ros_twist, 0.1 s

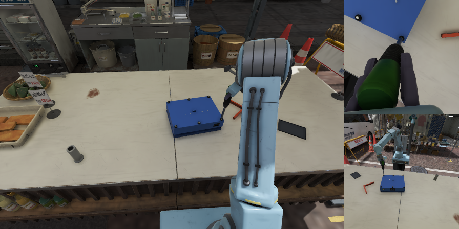R 639 -141 263, 23 24 -94, 72 -70 0, 30. Base. Camera 21 180 775, 69 -4 -72, -6 -100 0

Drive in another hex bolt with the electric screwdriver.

twist: {linear: {x: -0.035, y: 0.143, z: 0.016}, angular: {x: 0.00, y: 0.00, z: 0.32}}
gripper: {position: 0.000}
cmd_vel: {linear: {x: 0.000, y: 0.000}, angular: {z: 0.00}}
